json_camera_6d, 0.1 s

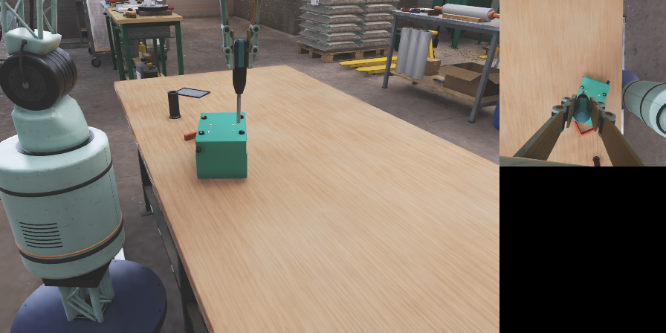R -24 -274 990, -2 88 48, -98 9 -20, 33. Base. Camera 538, 0 -89 -46
{"arm": {"position": [-0.024, -0.274, 0.990], "rotation": [0.215, 0.469, -0.857, -0.976, 0.088, -0.197], "gripper": 0.033}, "base": [0.000, 0.000, 0.000]}

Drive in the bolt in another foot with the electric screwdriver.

{"arm": {"position": [-0.024, -0.268, 0.993], "rotation": [0.214, 0.469, -0.857, -0.977, 0.101, -0.189], "gripper": 0.020}, "base": [0.000, 0.000, 0.000]}
